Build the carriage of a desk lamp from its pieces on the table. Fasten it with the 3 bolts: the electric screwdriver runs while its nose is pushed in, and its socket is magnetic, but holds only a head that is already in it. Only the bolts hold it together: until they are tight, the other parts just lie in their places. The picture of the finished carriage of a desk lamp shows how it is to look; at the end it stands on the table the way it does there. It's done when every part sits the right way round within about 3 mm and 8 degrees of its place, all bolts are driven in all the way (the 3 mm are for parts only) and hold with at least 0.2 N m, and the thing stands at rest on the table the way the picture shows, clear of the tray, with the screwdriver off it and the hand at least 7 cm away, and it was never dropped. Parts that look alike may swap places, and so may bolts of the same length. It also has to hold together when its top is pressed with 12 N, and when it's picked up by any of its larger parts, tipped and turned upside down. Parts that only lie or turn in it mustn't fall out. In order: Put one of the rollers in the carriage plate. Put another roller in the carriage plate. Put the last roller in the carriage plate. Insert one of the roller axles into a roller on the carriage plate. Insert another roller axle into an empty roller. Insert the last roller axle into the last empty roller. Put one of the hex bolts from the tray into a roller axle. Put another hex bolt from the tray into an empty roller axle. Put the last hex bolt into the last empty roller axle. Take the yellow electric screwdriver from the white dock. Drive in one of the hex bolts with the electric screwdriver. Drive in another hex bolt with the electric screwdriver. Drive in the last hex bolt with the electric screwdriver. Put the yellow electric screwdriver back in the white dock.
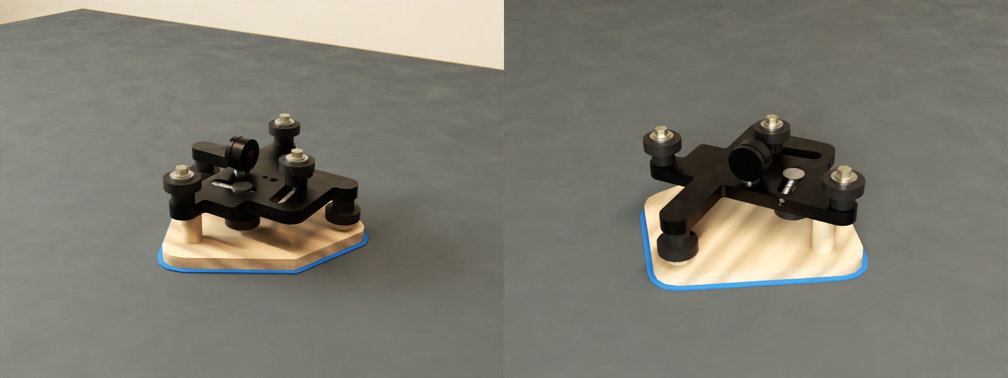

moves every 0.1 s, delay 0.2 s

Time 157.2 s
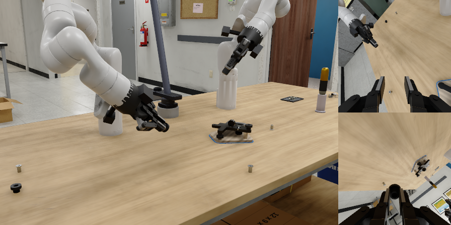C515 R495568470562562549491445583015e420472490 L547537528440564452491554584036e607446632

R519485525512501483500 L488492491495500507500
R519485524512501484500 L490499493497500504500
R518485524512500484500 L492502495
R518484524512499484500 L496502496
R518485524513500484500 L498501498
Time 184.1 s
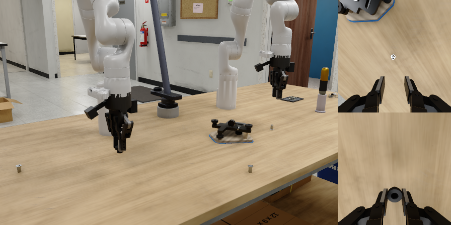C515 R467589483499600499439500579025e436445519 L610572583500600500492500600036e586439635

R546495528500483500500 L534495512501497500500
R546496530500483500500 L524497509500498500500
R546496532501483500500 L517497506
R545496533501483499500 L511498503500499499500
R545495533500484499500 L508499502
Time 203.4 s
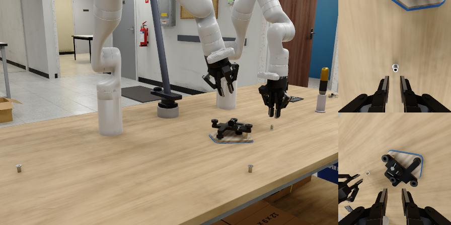C515 R551561547535590525409539488026e457447518 L605594581500600501438500579020e585447618

R518471496516506489500 L499504499
R522470499516506489500
R526470501516506490500 L501500500500499500500
R530471504515505491500
R529474505514505491500
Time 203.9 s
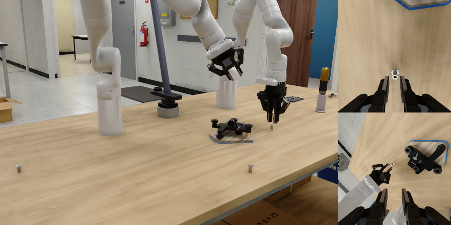C515 R559546545554573542417555511026e444455504 L604598581500600500438500579020e586449615

R525479508512504493500
R519485507509502495500
R513490505506501496500
R508494502503501497500
R505496503502501498500
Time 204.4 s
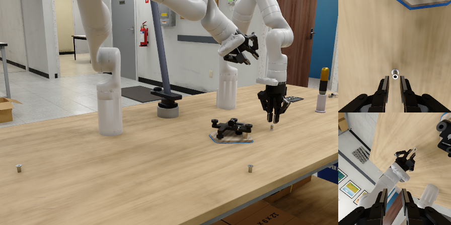C515 R573533548566554552426561530026e446466492 L604598581500600500437500578020e586449615

R504498501502501499500
hold
hold
hold
hold
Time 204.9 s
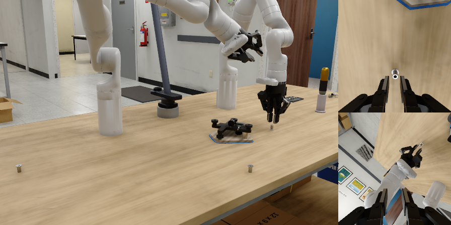C515 R576531549568550553429561534026e447469490 L604598581500600500437500578020e586449615

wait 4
L499501500
L499506500
L499511500
L500512501
L500509500
L500506500
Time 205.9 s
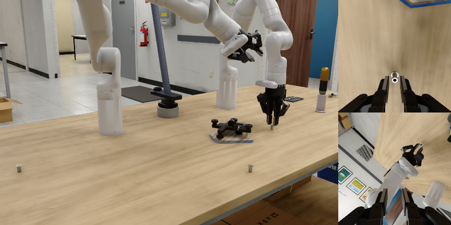C515 R576531549568550553429561534026e447469490 L604601580500600500438500578020e587451613

L500503500
hold
L500501500
hold
L500500500500500500480
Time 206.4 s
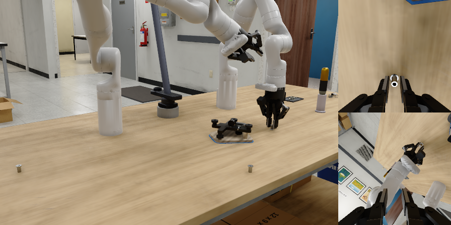C515 R576531549568550553429561534026e447469490 L604603581500600500437500578020e588452611

hold
hold
hold
hold
hold
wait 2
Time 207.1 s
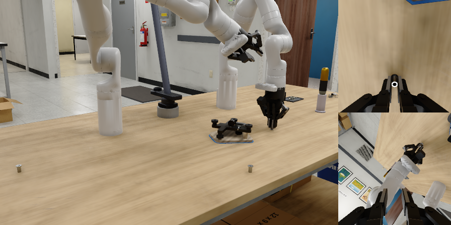C515 R576531549568550553429561534026e447469490 L604603581500600500437500578009e588452611

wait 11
L500499500
L500492500
L500484499499500501500
L498479497497499504500
L497479496495496508500
L495479494492495512500e525489527
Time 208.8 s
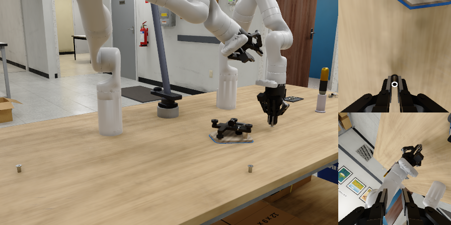C515 R576531549568550553429561534026e447469490 L604599580499600499437500578009e587450614

R500500501 L495481494491494515500
L494482494490493516500
L494483493490493517500
L494484493490494517500
L496484493490494517500
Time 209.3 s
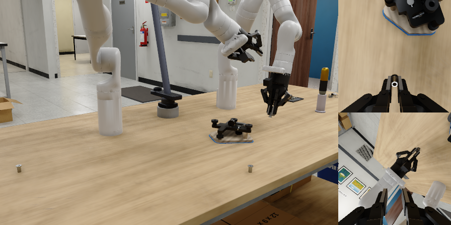C515 R576531549568550553429561534026e447469490 L601588577478596483430496571009e599445628

L495484494491494518500
L495484494491494519500
L495483493491494519500
L496482492492494518500
L495483493492495518500
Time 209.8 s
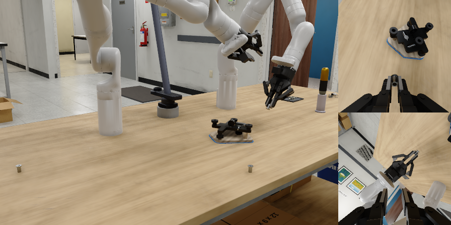C515 R576531549568550553429561534026e447469490 L598579574453581464425485565009e617447639

L495484493492495519500
L495483493492495519500
L494483494493496519500
L494483494493497519500
L494484494493497520500
